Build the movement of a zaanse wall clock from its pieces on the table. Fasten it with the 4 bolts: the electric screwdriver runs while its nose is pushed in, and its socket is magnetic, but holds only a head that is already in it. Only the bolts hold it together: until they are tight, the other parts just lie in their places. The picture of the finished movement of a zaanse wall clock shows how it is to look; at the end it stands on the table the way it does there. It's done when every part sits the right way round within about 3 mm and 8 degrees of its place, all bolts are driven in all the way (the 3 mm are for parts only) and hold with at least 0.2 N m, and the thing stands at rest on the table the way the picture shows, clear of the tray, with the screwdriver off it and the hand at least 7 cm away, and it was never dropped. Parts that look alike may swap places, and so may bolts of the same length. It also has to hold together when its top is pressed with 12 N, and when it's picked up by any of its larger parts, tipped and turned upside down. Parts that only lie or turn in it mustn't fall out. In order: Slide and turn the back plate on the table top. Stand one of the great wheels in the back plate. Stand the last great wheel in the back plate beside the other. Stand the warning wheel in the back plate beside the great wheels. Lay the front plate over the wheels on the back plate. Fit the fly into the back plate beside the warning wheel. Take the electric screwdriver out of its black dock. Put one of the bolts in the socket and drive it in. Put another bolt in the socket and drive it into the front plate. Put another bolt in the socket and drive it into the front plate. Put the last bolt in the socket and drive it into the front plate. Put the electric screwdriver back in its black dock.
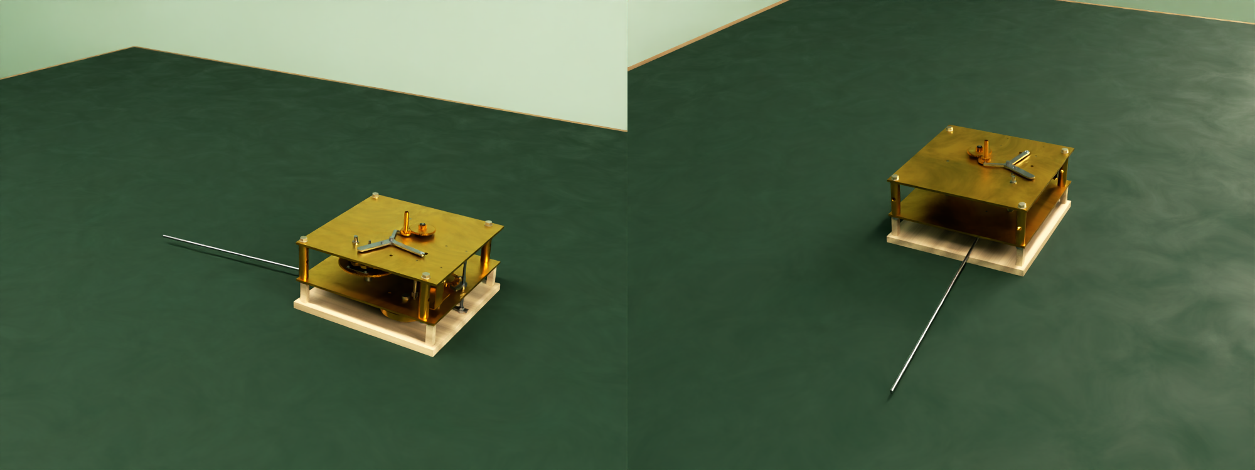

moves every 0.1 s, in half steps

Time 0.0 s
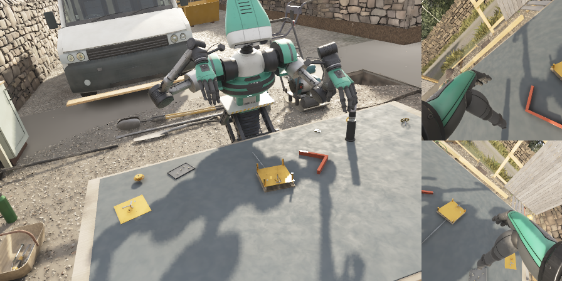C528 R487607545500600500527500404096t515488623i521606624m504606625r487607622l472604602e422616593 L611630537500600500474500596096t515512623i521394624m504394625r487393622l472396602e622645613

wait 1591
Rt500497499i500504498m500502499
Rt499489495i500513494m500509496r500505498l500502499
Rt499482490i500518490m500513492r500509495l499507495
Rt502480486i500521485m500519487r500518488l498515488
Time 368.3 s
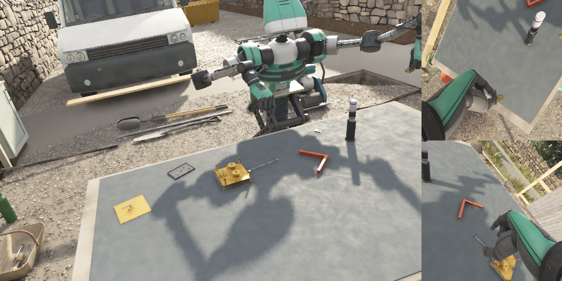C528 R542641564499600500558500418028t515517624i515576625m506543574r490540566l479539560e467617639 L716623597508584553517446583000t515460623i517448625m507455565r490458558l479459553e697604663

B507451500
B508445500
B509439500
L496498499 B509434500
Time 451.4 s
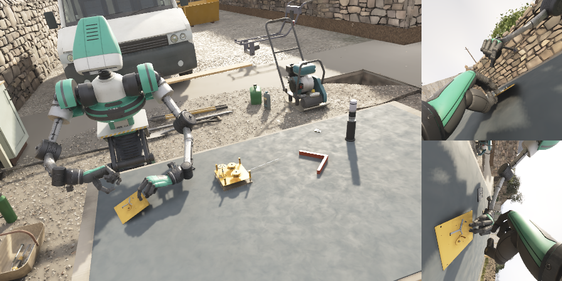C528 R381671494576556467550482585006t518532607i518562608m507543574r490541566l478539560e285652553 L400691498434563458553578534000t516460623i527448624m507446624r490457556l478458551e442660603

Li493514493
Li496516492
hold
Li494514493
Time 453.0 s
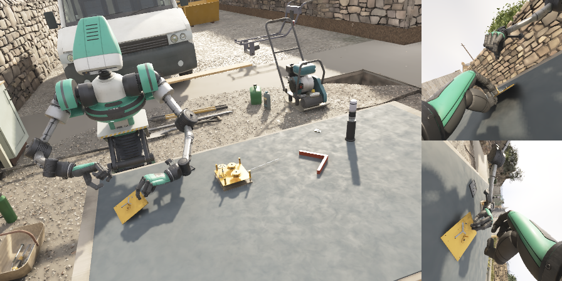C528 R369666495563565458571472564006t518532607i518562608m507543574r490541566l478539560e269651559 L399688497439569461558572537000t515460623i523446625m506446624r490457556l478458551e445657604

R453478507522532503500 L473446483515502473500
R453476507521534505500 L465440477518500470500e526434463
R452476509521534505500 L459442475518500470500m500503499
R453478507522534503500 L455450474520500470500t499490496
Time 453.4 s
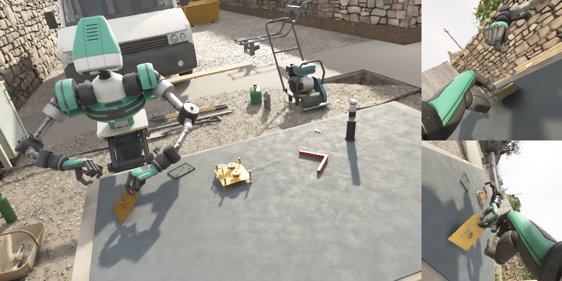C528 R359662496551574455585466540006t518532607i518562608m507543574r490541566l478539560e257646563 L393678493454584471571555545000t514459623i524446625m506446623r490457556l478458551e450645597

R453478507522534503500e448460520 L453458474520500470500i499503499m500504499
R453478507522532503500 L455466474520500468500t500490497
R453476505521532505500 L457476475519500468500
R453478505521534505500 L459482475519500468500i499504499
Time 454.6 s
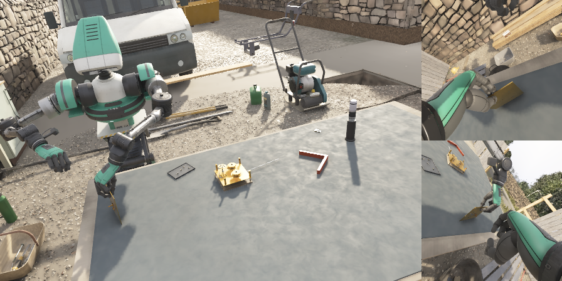C528 R328650499514595471588475460006t518532607i518562608m507543574r490541566l478539560e236624574 L376670483499600500584500553000t514458623i523446625m506446624r490457556l478458551e426620572

R451478504521534505500 Lm500506497
R451480504522532503500
R451480504522532503500
R453478505521532505500
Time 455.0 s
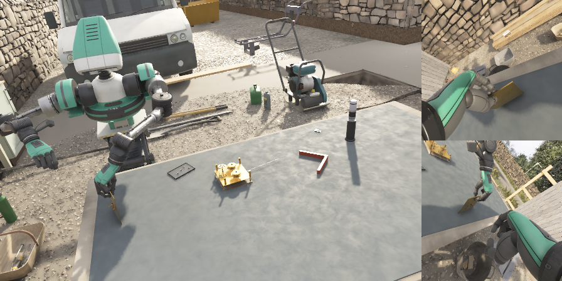C528 R318646500506598484577485438006t518532607i518562608m507543574r490541566l478539560e234619576 L377670483499600500585501553000t515458623i523446625m507446624r490457556l478458551e426620572

R453478505521532505500
R460480504519530505500
R466486504516524504500 Lt501490496
R477488502512518503500
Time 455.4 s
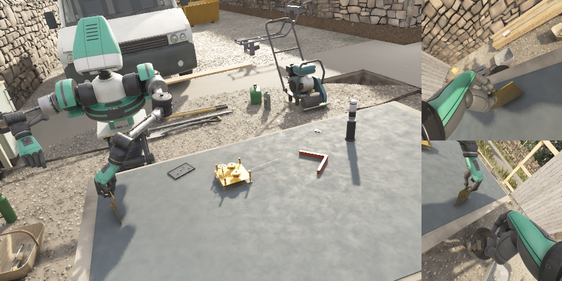C528 R310642501501600496562496422006t518532607i518562608m507543574r490541566l478539560e234617577 L377670483499600500585501553000t515458623i523446625m507446624r490457556l478458551e426620572

R483492502508512502500
R492496500
R496498501501502502500
hold
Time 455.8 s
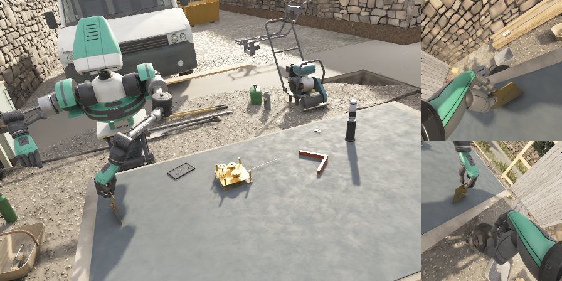C528 R307641501500600500558500418006t518532607i518562608m507543574r490541566l478539560e234617577 L377670483499600500585501553000t515459623i523446625m507446624r490457556l478458551e426620572

hold
hold
Lt502490496
hold
hold
hold
hold
hold
hold
Lm499506497
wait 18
L500496500
L498492500
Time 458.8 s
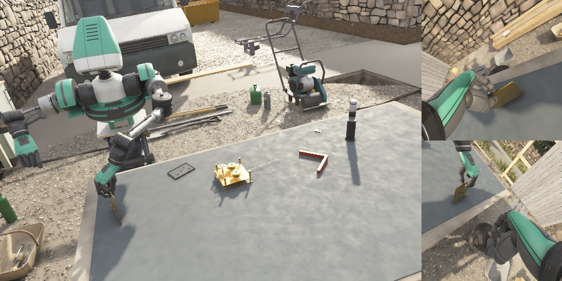C528 R307641501500600500558500418006t518532607i518562608m507543574r490541566l478539560e234617576 L377670483499600500585501553000t515459623i523446625m506446624r490457556l478458551e426620572

L498484500
L500476502
L500464502
L500456502
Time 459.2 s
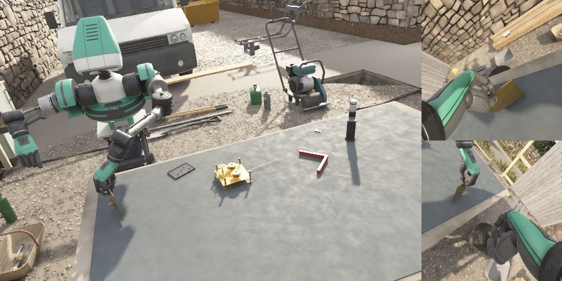C528 R307641501500600500558500418006t518532607i518562608m507543574r490541566l478539560e234617576 L376666483499600500585501553000t515458623i523446625m506447624r490457556l478458551e426618572

L500448500i499506498
R500500500 L500448500
L500458500
L500470500
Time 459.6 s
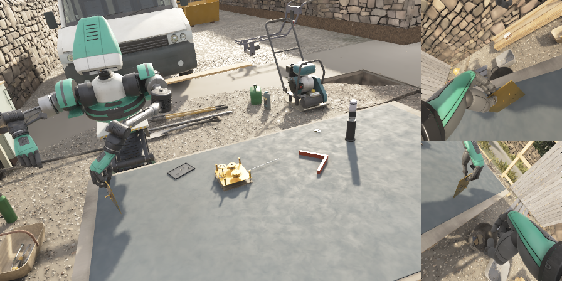C528 R307641501500600500558500418006t518532607i518562608m507543574r490541566l478539560e234617576 L376656483499600500585501553000t515459623i524446625m506447624r490457556l478458551e426614572

L500484500
hold
hold
hold
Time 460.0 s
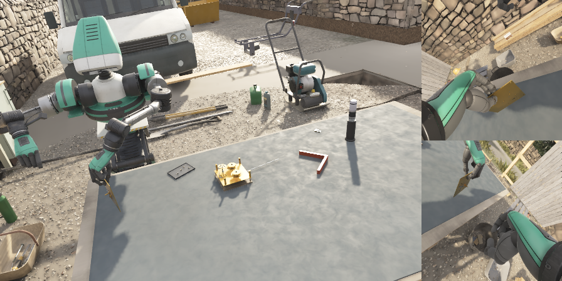C528 R307641501500600500558500418006t518532607i518562608m507543574r490541566l478539560e234617576 L376655483499600500585501553000t515459623i524446625m506447624r490457556l478458551e426613572

hold
hold
hold
Lt502490497
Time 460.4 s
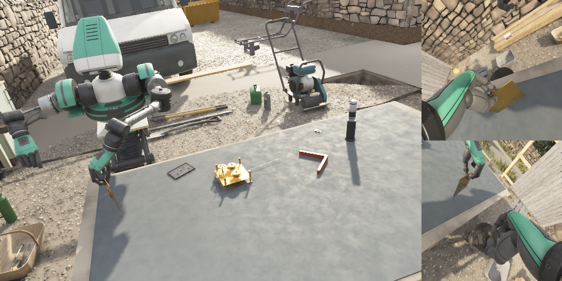C528 R307641501500600500558500418006t518532607i518562608m507543574r490541566l478539560e234617576 L376655483499600500585501553000t515459623i524446625m506447624r490457556l478458551e426613572

hold
hold
hold
hold
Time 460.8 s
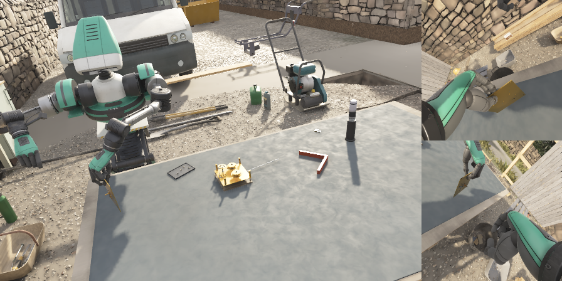C528 R307641501500600500558500418006t518532607i518562608m507543574r490541566l478539560e234617576 L376655483499600500585501553000t516459623i524446625m506447624r490457556l478458551e426613572

hold
hold
hold
hold
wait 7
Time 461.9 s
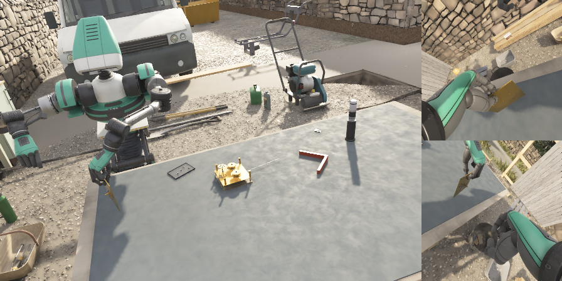C528 R307641501500600500558500418006t518532607i518562608m507543574r490541566l478539560e234617576 L376655483499600500585501553000t516459623i524446625m506447624r490457556l478458551e426613572

hold
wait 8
Lm499505498
hold
Li499507498
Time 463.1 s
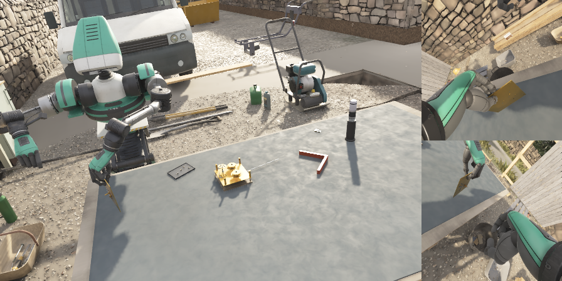C528 R307641501500600500558500418006t518532607i518562608m507543574r490541566l478539560e234617576 L376655483499600500585501553000t516459623i524446625m506447625r490457556l478458551e426613572

Lm500506497
Lt501489496
hold
hold
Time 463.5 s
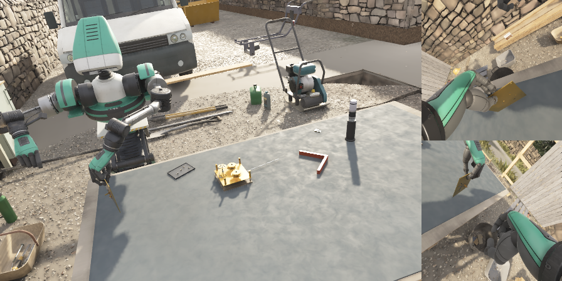C528 R307641501500600500558500418006t518532607i518562608m507543574r490541566l478539560e234617576 L376655483499600500585501553000t516459624i524447625m506447625r490457556l478458551e426613572

hold
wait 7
Lt502489496
hold
hold
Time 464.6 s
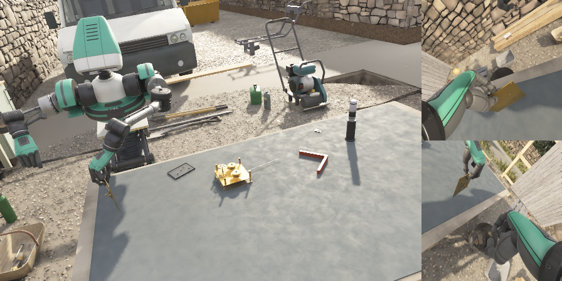C528 R307641501500600500558500418006t518532607i518562608m507543574r490541566l478539560e234617576 L376655483499600500585501553000t516459624i524447625m506447624r490457556l478458551e426613572

hold
hold
Li498507497 B500502500
B499510500
B499523500
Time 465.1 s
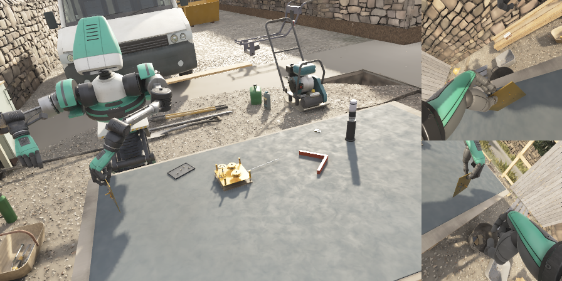C528 R308642502500600500558500418006t518532607i518562608m507543574r490541566l478539560e235617577 L378655483500600500585500553000t516459624i524447625m506447625r490457556l478458551e427613572

L507496504 B498538499
B498549499
B497557500
B497560500
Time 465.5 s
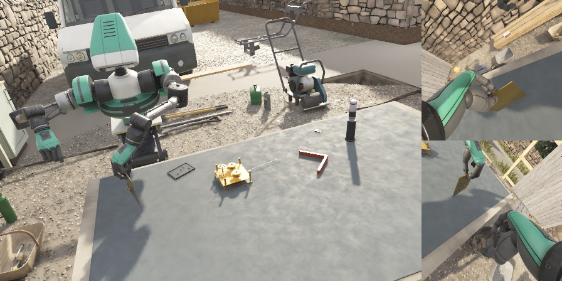C528 R329641509500600500558500418006t518532607i518562608m507543574r490541566l478539560e253617583 L399655490499600500585501553000t516459624i524447625m506447624r490457556l478458551e445613578

B497561499
B497557499
B498550499
B498539500
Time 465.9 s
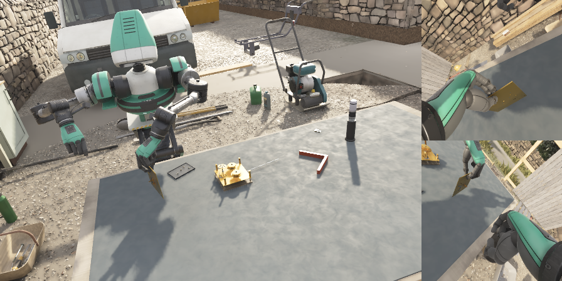C528 R350641516499600500557500418006t518532607i518562608m507543574r490541566l478539560e275617590 L419655497499600500585501553000t516459624i524447625m506447624r490457556l478458551e467613585

B499526500
B499513500
B503510500
B507518500
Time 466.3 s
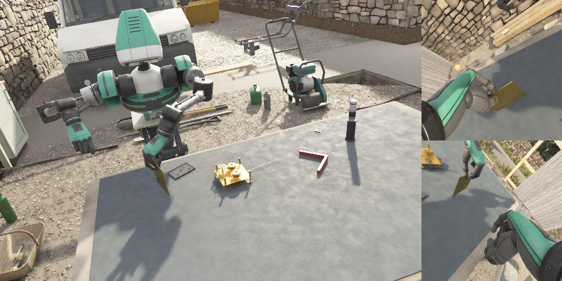C528 R355641517500600500557500418006t518532607i518562608m507543574r490541566l478539560e282617592 L424654498500600500585500553000t516459624i524447625m506447625r490457556l478458551e474613587

B513532500
B518544500
B522553500
B523558499
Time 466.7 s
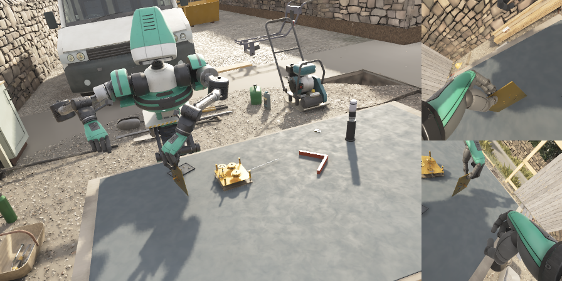C528 R376641514499600500557500418006t518532607i518562608m507543574r490541566l478539560e300617590 L446655496499600500585501553000t516459624i524447625m506447624r490457556l478458551e492613585

B524559499
B523557499
B521552500
B517544500
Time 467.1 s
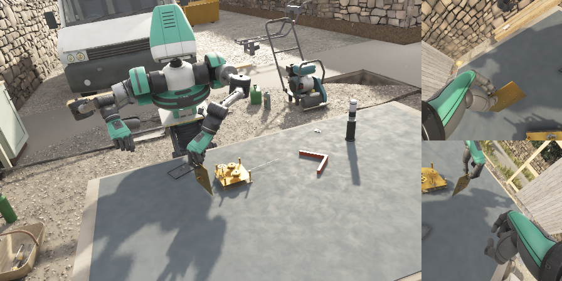C528 R400641511499600500557501418006t518532607i518562608m507543574r490541566l478539560e324617587 L469655493499600500585501553000t516459624i524447625m506447624r490457556l478458551e516613582

B513533500
B508520500
hold
hold
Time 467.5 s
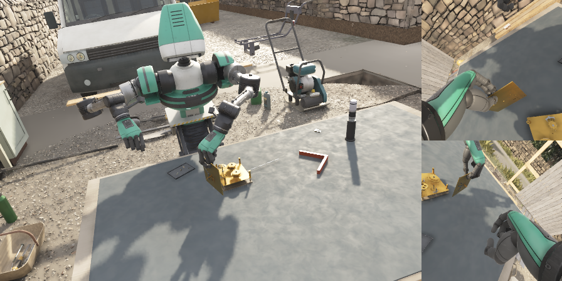C528 R407641510499600500557501418006t518532607i518562608m507543574r490541566l478539560e334617586 L477655492499600500585501553000t516459624i524447625m506447624r490457556l478458551e527613581

hold
hold
hold
hold
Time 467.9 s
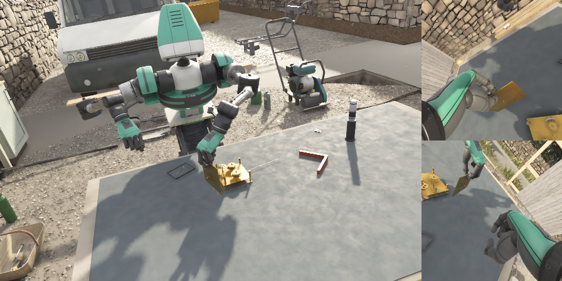C528 R407641511499600500557500418006t518532607i518562608m507543574r490541566l478539560e334617586 L476655492499600500585501553000t516459624i524447625m506447624r490457556l478458551e526613581

hold
hold
hold
hold
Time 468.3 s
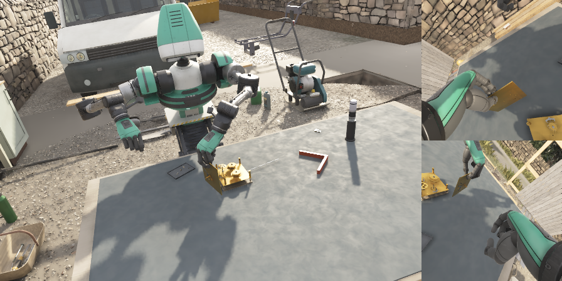C528 R407641511500600500557500418006t518532607i518562608m507543574r490541566l478539560e334617586 L476655492499600500585501553000t516459624i524447625m506447625r490457556l478458551e526613581

hold
hold
Rt500500501i499501502
Rt500494508i498509510
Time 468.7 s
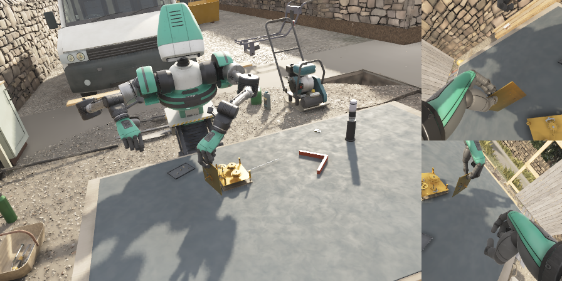C528 R407641511500600500557500418007t518531607i518563610m507543574r490541566l478539560e334617586 L476655492499600500585501553000t516459624i524447625m506447624r490457556l478458551e526613581

Rt500479517i497524517
Rt501468516i498532514
Rt500469508i500532504
Rt497478500i500519498
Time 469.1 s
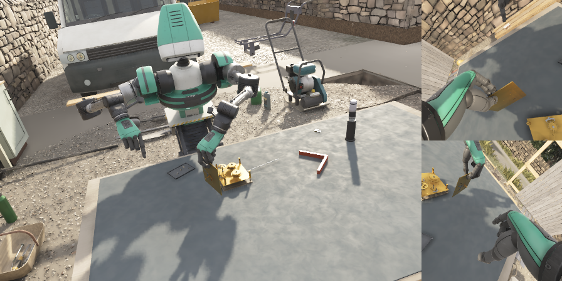C528 R407641511499600500557500418061t518497625i515602625m507543574r490541566l478539560e334617586 L476655492499600500585501553000t516459624i524447625m506447624r490457556l478458551e526613581

Rt497487498i500508498
hold
hold
hold
